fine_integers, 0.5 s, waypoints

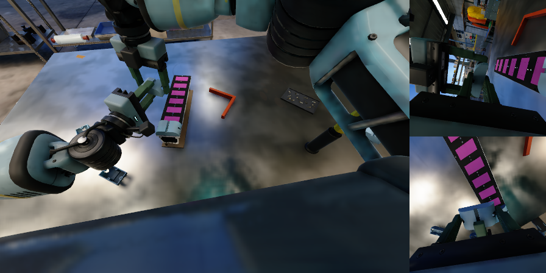R 562 81 950, -2 2 -100, -49 -87 -1, 76. L 548 88 948, 87 -50 -1, -1 2 -100, 22. Base. Camera 206 -11 1215, 51 -9 -85, -17 -99 0
56199,8118,94975,-30269,7831,415,7625,54834,8833,94792,-9140,15974,-15661,2203,0,0,0

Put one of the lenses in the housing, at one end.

56182,8110,94981,-30276,7827,415,6587,54851,8860,94798,-9140,15966,-15655,4602,0,0,0
